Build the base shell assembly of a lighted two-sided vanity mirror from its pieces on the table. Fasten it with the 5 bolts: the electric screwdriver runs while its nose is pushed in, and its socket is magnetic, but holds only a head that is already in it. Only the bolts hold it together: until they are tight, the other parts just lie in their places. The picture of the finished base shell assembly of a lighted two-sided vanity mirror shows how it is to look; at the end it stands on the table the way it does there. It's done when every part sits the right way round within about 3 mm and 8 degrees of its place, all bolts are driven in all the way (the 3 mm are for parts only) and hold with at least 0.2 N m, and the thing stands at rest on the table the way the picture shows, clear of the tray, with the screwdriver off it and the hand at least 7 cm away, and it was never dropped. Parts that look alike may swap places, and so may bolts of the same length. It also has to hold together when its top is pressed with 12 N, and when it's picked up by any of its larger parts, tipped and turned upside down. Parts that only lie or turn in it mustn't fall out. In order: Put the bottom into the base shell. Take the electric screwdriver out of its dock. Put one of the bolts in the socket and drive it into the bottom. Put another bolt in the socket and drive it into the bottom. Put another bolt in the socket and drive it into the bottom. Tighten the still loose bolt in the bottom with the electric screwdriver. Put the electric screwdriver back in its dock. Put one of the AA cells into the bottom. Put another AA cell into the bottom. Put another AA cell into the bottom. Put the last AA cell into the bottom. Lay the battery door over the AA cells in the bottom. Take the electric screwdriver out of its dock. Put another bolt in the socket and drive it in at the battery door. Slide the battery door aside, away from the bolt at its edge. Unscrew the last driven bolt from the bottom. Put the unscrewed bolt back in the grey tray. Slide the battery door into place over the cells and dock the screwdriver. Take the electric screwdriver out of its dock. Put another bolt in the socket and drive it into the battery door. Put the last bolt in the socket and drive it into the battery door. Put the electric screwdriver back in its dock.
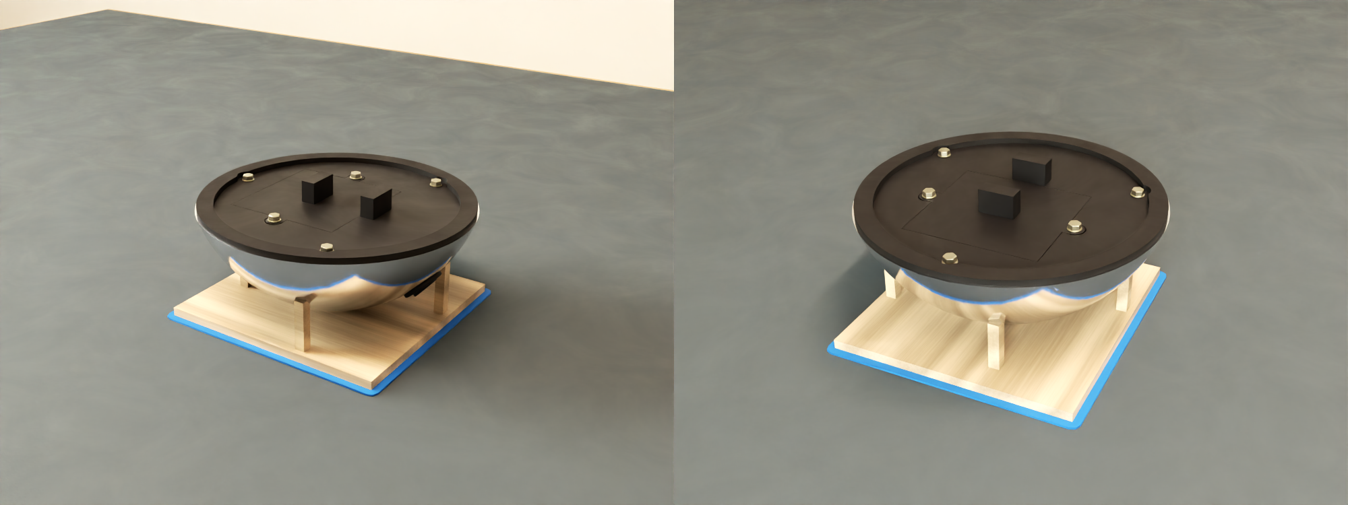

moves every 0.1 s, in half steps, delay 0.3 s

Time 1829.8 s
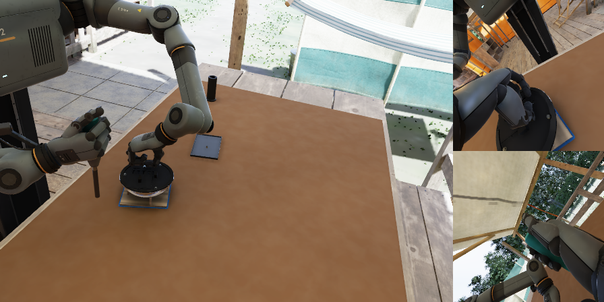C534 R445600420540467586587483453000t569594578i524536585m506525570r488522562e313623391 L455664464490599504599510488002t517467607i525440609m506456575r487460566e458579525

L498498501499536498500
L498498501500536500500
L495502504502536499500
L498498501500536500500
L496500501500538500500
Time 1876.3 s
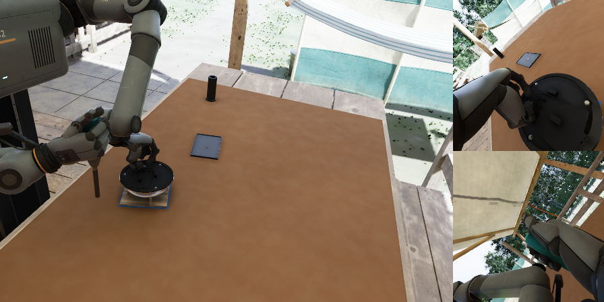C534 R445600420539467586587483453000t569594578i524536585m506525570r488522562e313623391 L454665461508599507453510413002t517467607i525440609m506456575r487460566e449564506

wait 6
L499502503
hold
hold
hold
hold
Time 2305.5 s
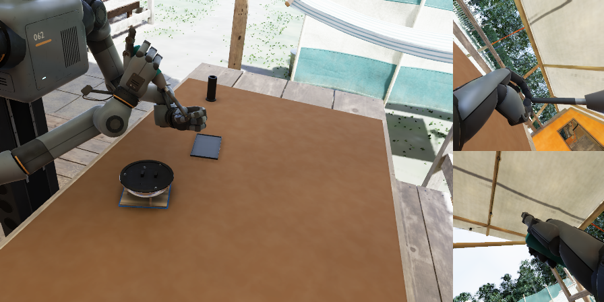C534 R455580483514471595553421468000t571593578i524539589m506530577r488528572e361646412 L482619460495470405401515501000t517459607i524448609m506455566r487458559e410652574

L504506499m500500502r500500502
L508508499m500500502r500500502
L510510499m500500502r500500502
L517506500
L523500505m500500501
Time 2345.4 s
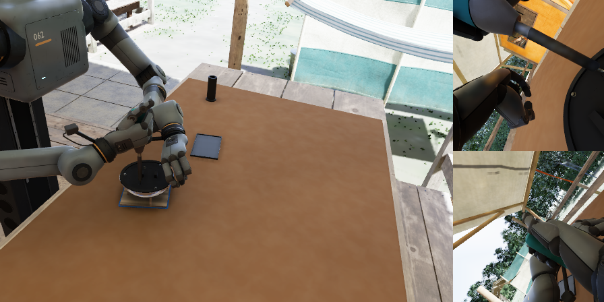C534 R458612456510467594598486485000t571593578i524539589m506529577r488527571e344619388 L483657433545575451510550586001t517466608i525441609m506457575r487460566e442637560

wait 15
R501502502
hold
hold
hold
hold
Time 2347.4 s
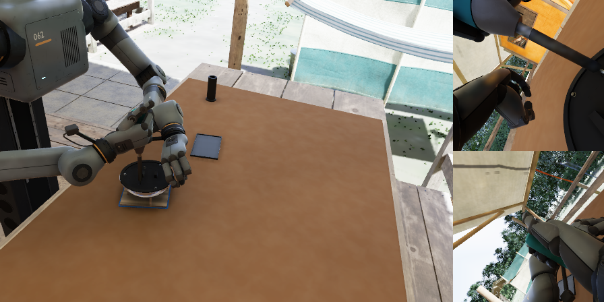C534 R458612456510467594598486485000t571593578i524539589m506529577r488527571e344619388 L483657433545575451510550586001t517466608i525441609m506457575r487460566e442637560

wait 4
R498500501
hold
R500502500
R500502500
hold
R498502501
R498504501
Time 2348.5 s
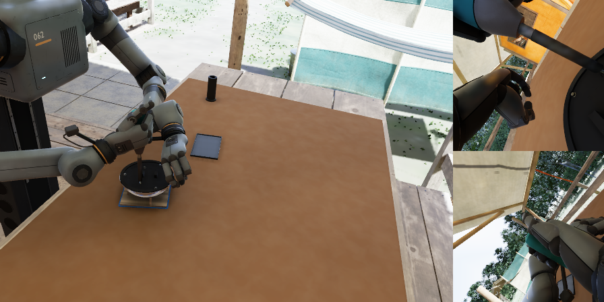C534 R458613456510467594598486485000t571593578i524539589m506529577r488527571e344619388 L483657433545575451510550586001t517466608i525441609m506457575r487460566e442637560

R501504502
R501502502
R500502500
hold
hold
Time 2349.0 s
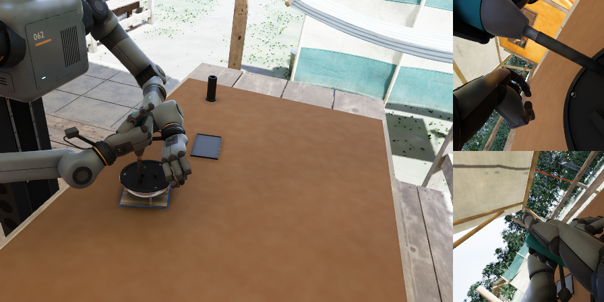C534 R458614456510467594598486485000t571593578i524539589m506529577r488527571e344620388 L483657433545575451510550586001t517466608i525441609m506457575r487460566e442637560

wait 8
R498504501
R498508501
R500508500
R502506499
R502508499
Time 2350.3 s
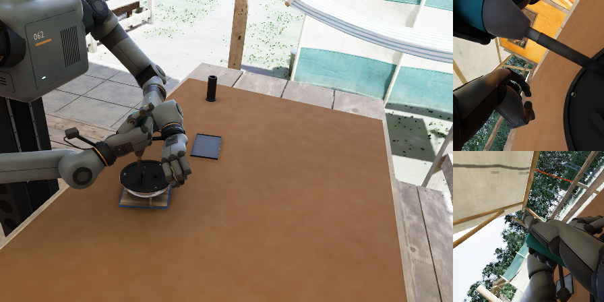C534 R458615456510468594598486485000t571593578i524539589m506529577r488527571e344620388 L483657433545575451510550586001t517466608i525441609m506457575r487460566e442637560

hold
R501508497
R501508497
hold
R501508497
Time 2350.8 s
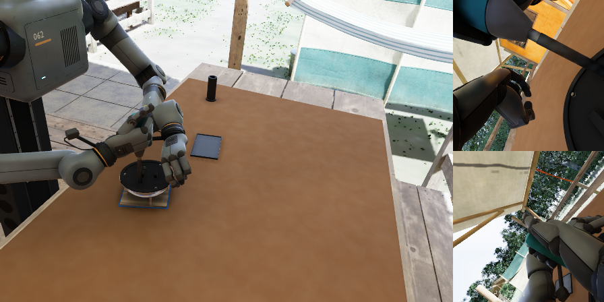C534 R458615456510468594598486485000t571593578i524539589m506529577r488527571e344620388 L483657433545575451510550586001t517466608i525441609m506457575r487460566e442637560

R501510497
hold
hold
hold
R501508497
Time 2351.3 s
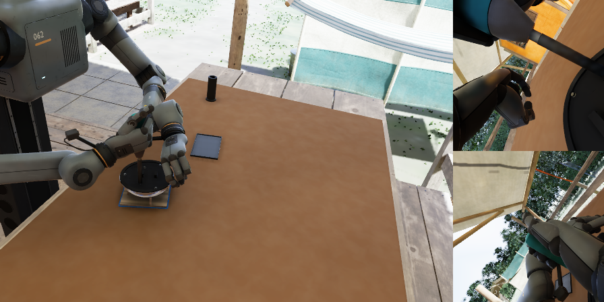C534 R458616456510468594598486485000t571593578i524539589m506529577r488527571e344620388 L482657433545575451510550586001t517466608i525441609m506457575r487460566e442637560

hold
R501510497
hold
R501508497
hold
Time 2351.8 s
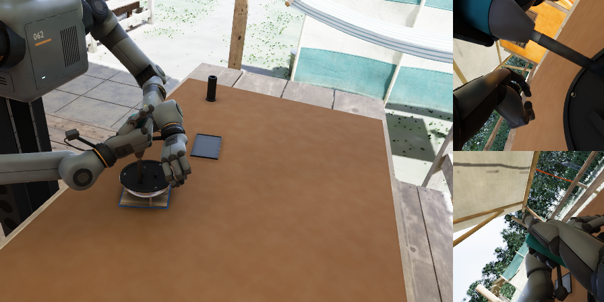C534 R458616456510468594598486485000t571593578i524539589m506529577r488527571e344620388 L482657433545575451510550586001t517466608i525441609m506457575r487460566e442637560

R501508497
hold
R501510497
hold
hold
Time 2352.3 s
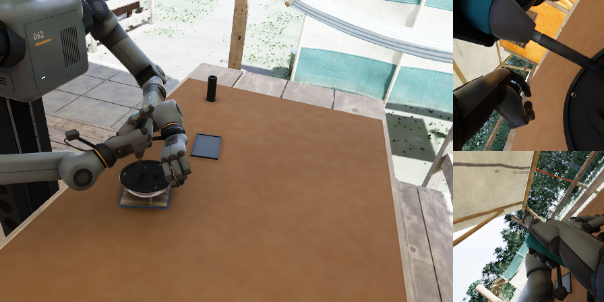C534 R458616456510468594598486485000t571593578i524539589m506529577r488527571e344620388 L482657433545575451510550586001t517466608i525441609m506457575r487460566e442637560

hold
hold
hold
hold
hold
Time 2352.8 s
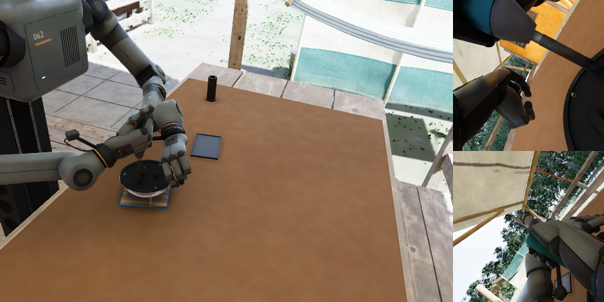C534 R458616456510468594598486485000t571593578i524539589m506529577r488527571e344620388 L482657433545575451510550586001t517466608i525441609m506457575r487460566e442637560

hold
hold
R501508497
hold
R501510497
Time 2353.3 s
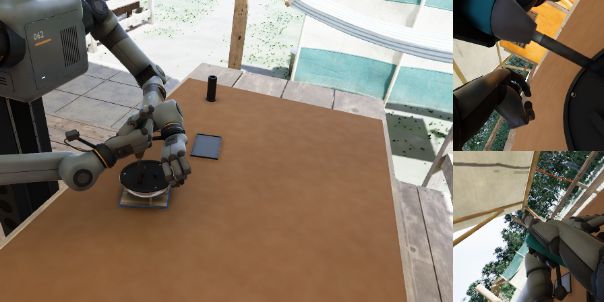C534 R458616456510468594598486485000t571593578i524539589m506529577r488527571e344620388 L482657433545575451510550586001t517466608i525441609m506457575r487460566e442637560

hold
R501508497
hold
hold
R501508497
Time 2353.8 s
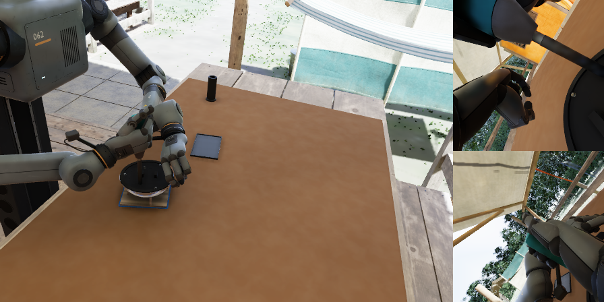C534 R458616456510468594598486485000t571593578i524539589m506529577r488527571e344620388 L482657433545575451510550586001t517466608i525441609m506457575r487460566e442637560

R501510497
hold
Rm500501493r500501494
R501508497
hold
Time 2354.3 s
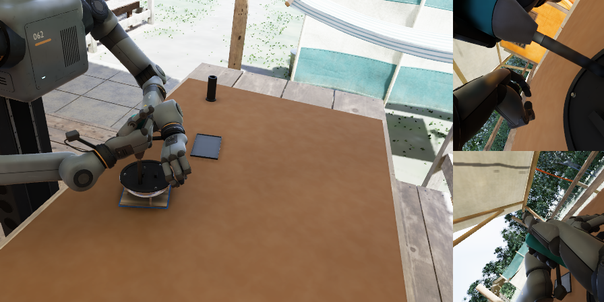C534 R458617456509468594598486486000t571593578i524539589m506529577r488527571e345620388 L482657433545575451510550586001t517466608i525441609m506457575r487460566e442637560

hold
R501510497
hold
hold
hold
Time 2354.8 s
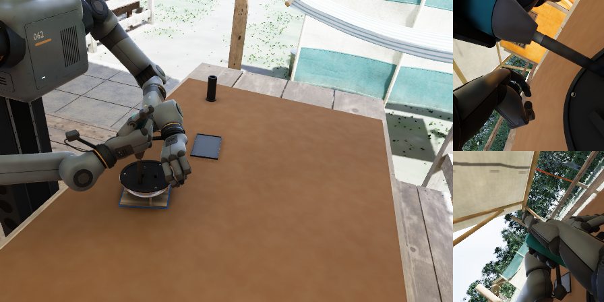C534 R458617456510468594598486485000t571593578i524539589m506529577r488527571e345620388 L482657433545575451510550586001t517466608i525441609m506457575r487460566e442637560

hold
hold
Re512482487
hold
hold
